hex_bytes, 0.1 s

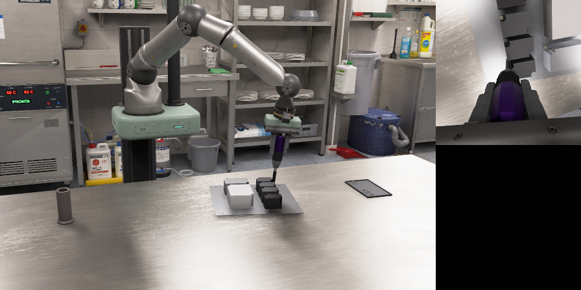R 205 441 1401, -8 99 7, -100 -8 -2, 31. Base. Camera 595, 0 29 96, 100 -2 0

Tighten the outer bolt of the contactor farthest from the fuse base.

7F68077FF7F980779BCFE800800800
